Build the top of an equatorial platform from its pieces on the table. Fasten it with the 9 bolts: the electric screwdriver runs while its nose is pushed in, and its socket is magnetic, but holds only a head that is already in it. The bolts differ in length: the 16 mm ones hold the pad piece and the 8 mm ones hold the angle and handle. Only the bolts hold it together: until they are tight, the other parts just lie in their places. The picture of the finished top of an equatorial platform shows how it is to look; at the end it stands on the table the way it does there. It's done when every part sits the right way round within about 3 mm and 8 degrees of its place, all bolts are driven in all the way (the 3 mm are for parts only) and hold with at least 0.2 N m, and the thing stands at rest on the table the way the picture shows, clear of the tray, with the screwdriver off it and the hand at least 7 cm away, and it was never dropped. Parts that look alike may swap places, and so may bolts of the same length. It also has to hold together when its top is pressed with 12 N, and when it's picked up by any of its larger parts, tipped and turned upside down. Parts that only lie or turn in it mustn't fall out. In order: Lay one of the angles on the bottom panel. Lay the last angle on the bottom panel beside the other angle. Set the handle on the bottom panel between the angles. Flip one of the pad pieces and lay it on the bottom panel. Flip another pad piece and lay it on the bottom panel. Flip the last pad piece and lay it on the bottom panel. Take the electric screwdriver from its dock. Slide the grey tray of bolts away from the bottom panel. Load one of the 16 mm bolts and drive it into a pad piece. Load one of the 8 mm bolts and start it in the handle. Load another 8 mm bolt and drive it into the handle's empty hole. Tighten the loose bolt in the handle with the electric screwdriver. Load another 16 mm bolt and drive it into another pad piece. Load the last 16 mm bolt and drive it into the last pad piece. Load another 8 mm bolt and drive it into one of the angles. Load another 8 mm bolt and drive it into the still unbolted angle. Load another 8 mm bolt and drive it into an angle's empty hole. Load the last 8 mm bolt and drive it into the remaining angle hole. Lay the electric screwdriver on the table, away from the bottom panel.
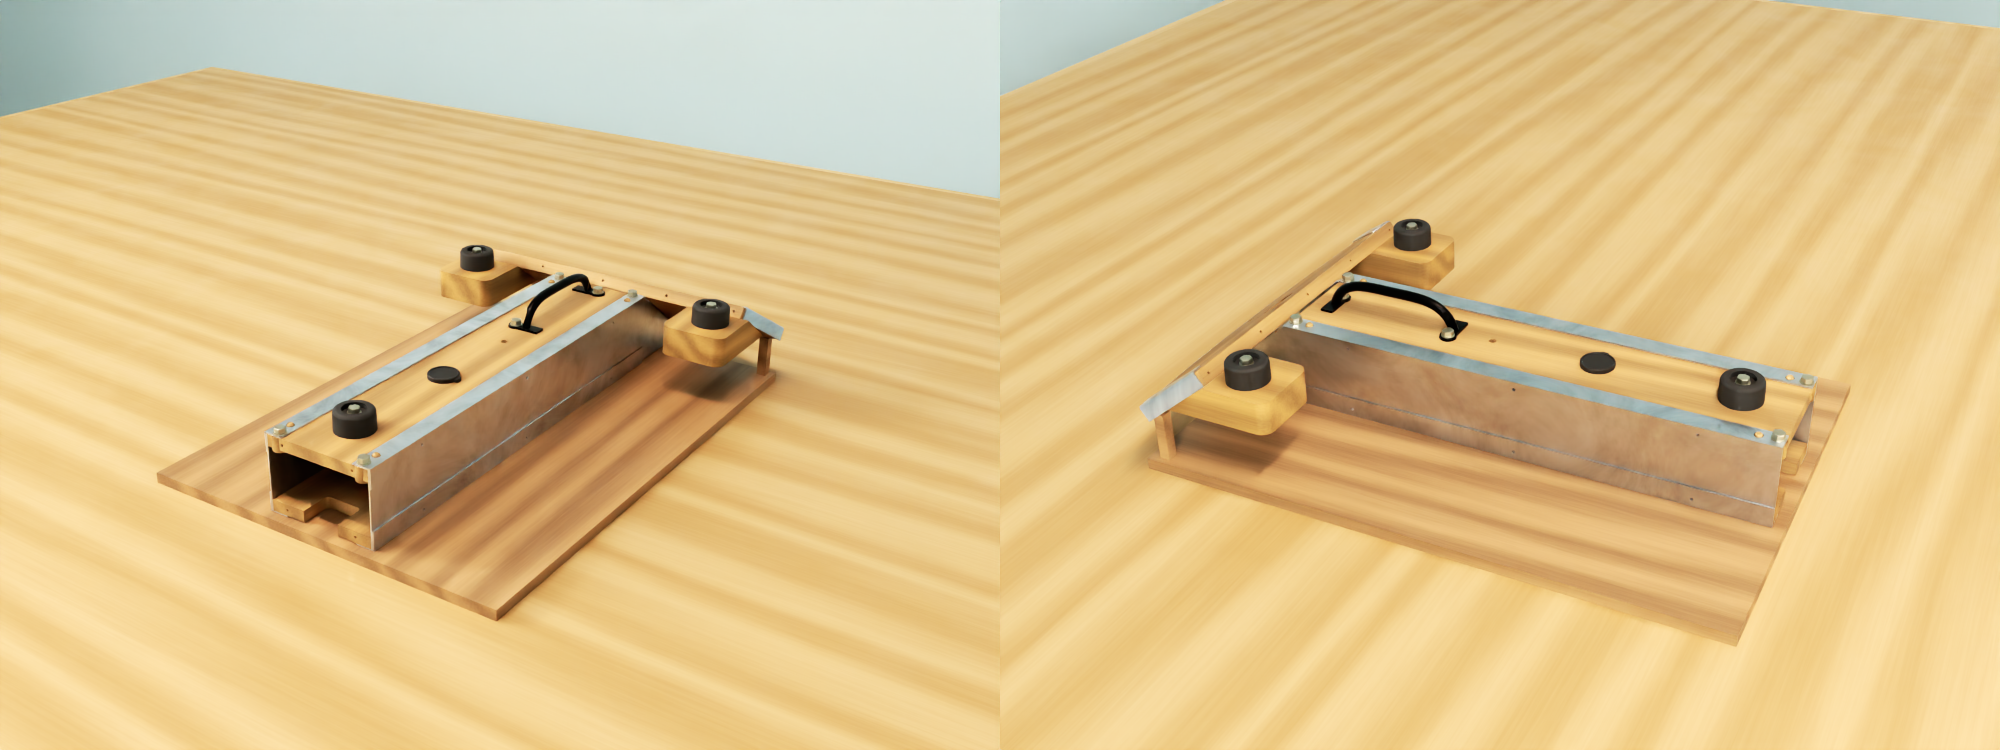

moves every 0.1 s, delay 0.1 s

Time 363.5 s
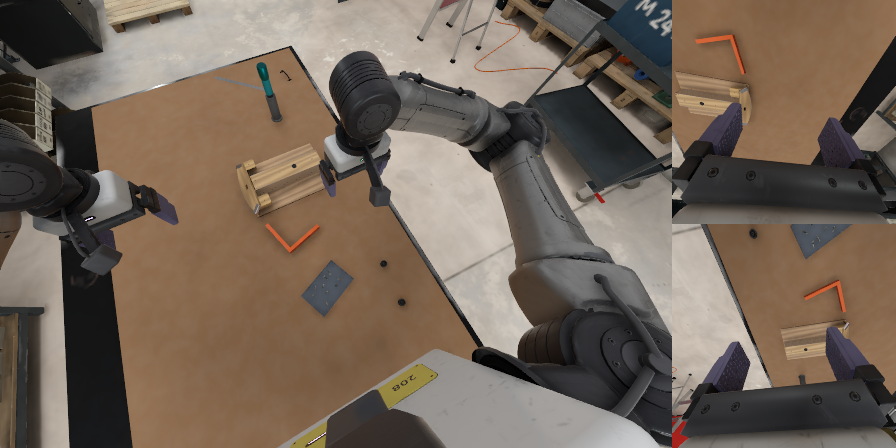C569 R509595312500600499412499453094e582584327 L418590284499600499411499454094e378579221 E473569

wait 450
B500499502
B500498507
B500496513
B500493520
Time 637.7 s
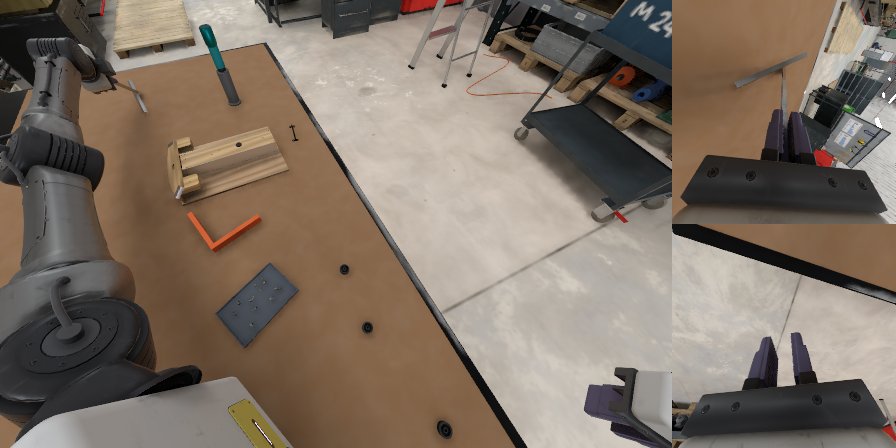C560 R588594235499600500422500563020e616549157 L327591427467562572473421555007e376571321 E540560

L488487477489500495500
L491486477489500495500
L495485476489499495500
L500485475488499495500
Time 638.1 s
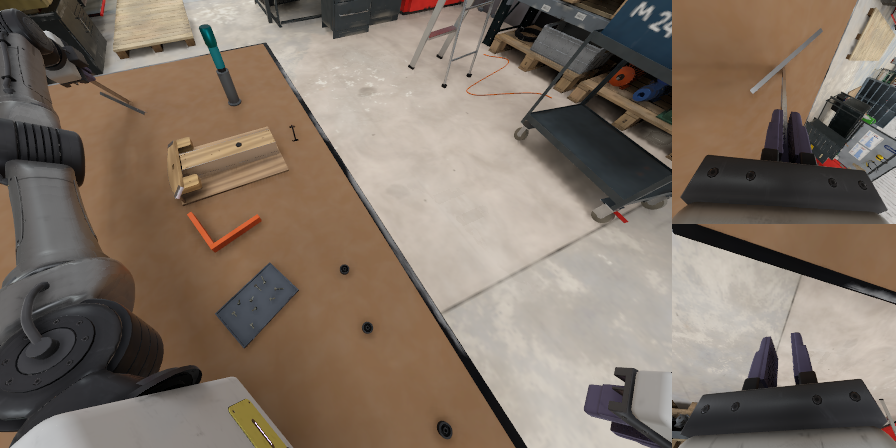C560 R588594235499600500422500563020e616549157 L322584417473575561467433567007e376566320 E540560

L503486474487500495500
L510488477486500494500
L516488482486500493500
L521489487487500494500
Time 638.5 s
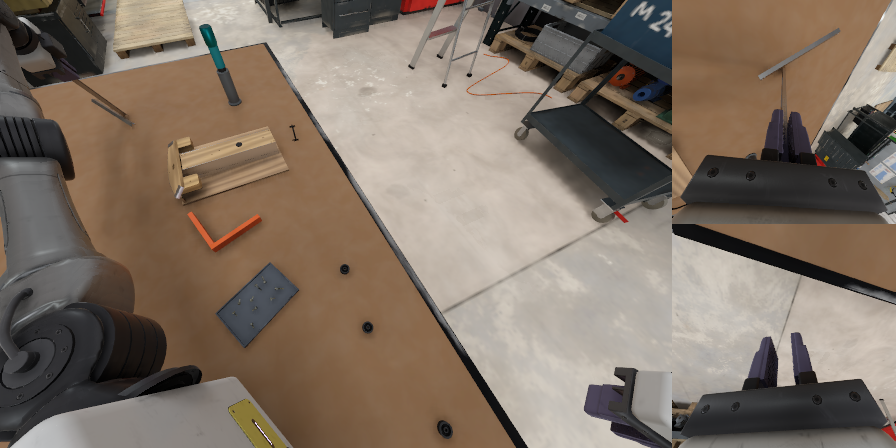C560 R587594235499600500422500563020e616549157 L325578406480587545462451578007e375562319 E540560

L524491491489500495500
L525495494492500497500
L526497495494500497500
L523499494
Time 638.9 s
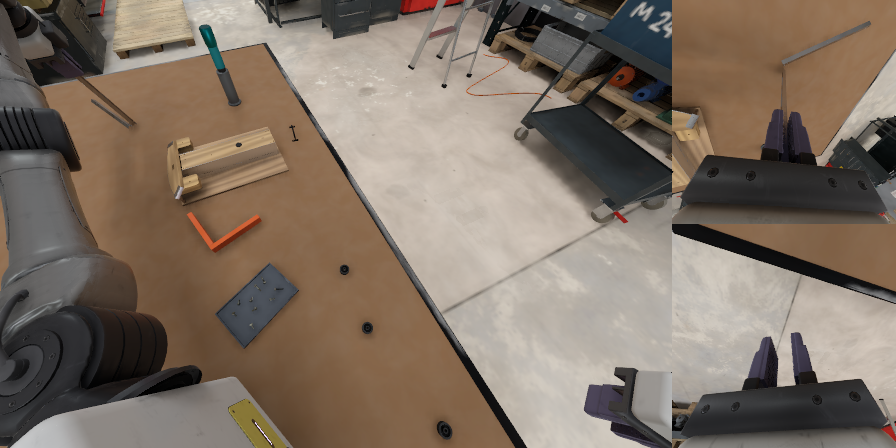C560 R588594235499600500422500563020e616549157 L335574402486594532459465584007e378560322 E540560

L521499494499500499500
L519499495499500500500
L516499496
L514500498
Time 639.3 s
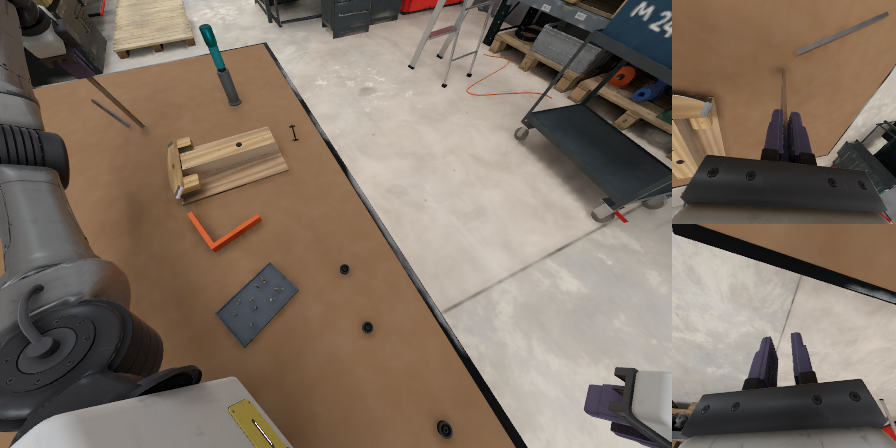C560 R587594235499600500422500563020e616549157 L344574400487595529459468585007e372564317 E540560

L512500499
L510501499
L507501499
L503499500
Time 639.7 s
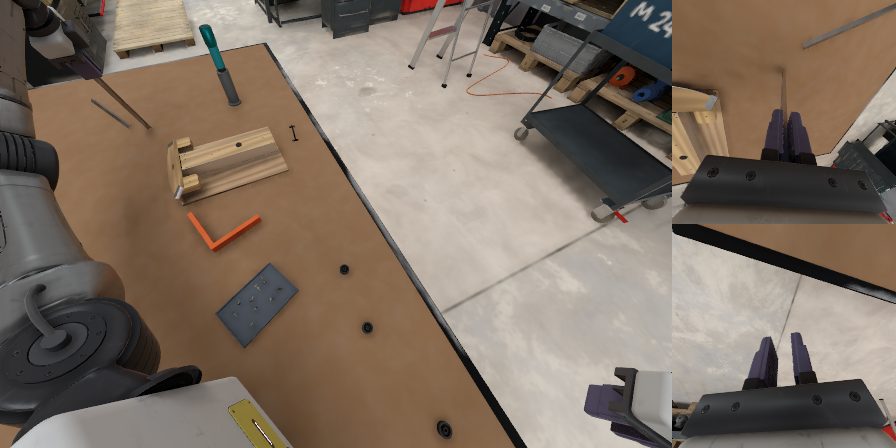C560 R588594235499600500422500563020e616549157 L348574399487595529459468585007e368564314 E540560

L498497501
L496491501
L496485500
L496480500e515495513
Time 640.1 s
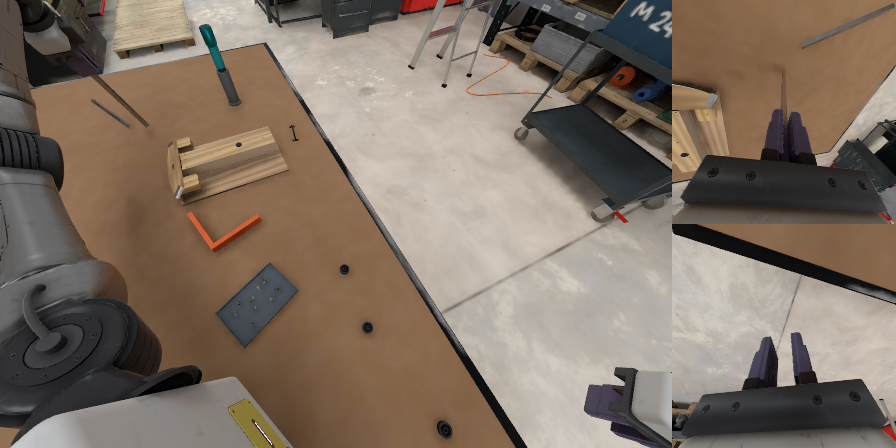C560 R588594235499600500422500563020e616549157 L348571399488595529459468585007e370564315 E540560

L497477501
L499480501
L500487501
L500494500
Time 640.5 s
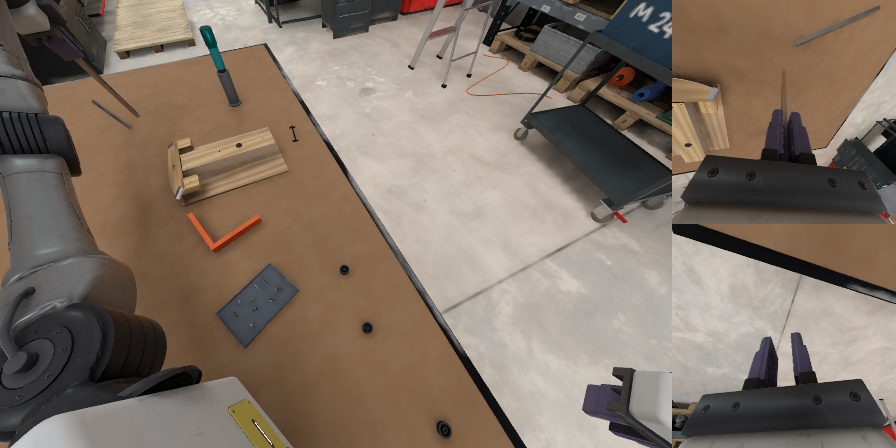C560 R588594235499600500422500563020e616549157 L347563399488595529459468585007e377562321 E540560

hold
hold
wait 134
L500499500
R500497500 L500496500e500495500
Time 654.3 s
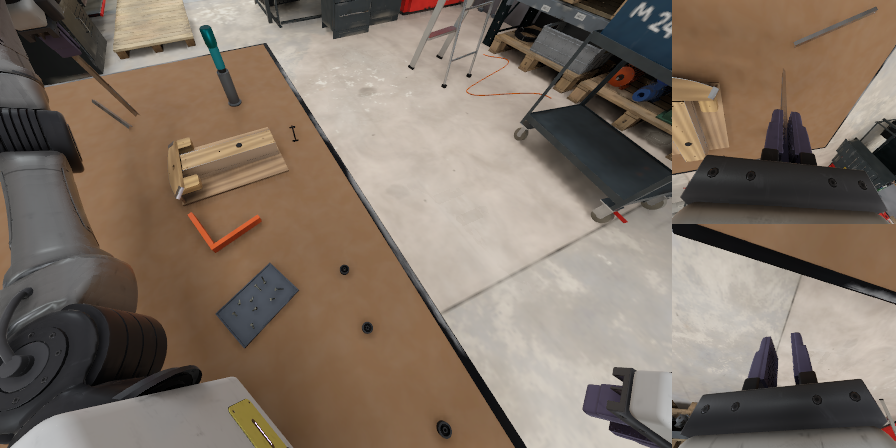C560 R588594235499600500422500563020e616549157 L347562399487595529459468585007e378561322 E540560

R500491500e500492500 L500491500e500490499
R500485500e500485500 L499485500e500484499
R500480500e500479500 L500481501e500479500
R500477500e500476500 L500476501e500476500
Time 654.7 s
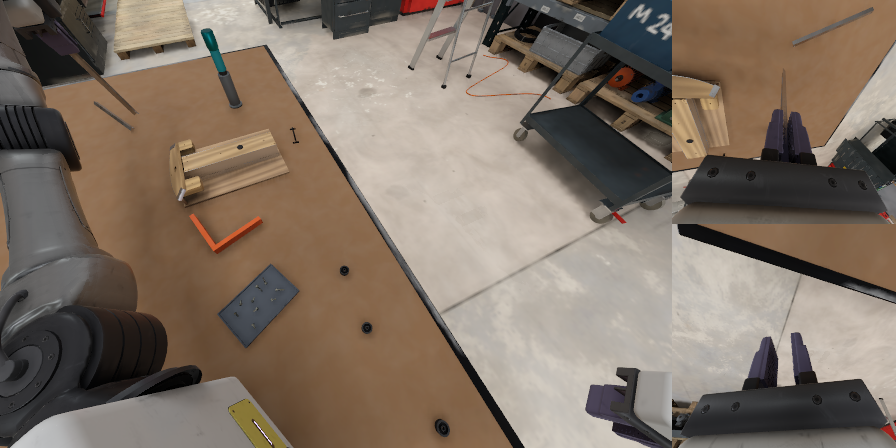C559 R590595241499600500422500562020e619550163 L348563403487595529458468585007e380561326 E540560

R500472500e500472500 L500472500e500472500
R500469500e500468500 L500469500e499469500
R500467500e501466501 L500467500e499467500
R500466500e502465501 L500465500e499465500
